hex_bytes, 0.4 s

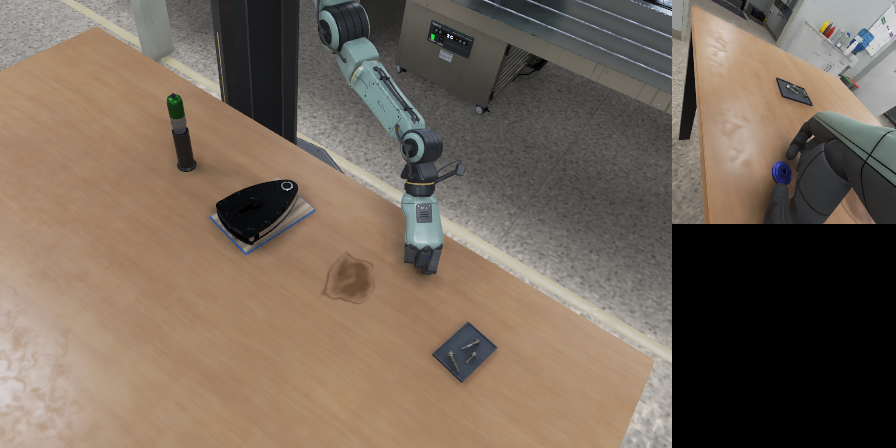R 266 1000 731, 0 100 -1, 9 -1 -100, 24, tips 22 26 128, 22 87 130, 8 52 89, -14 49 79. Base. Camera 998, 6 77 63, 100 -7 0

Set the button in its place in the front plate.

800800800800800800DF280E8367F38127C07EE8007FB7A78008017B2800800800
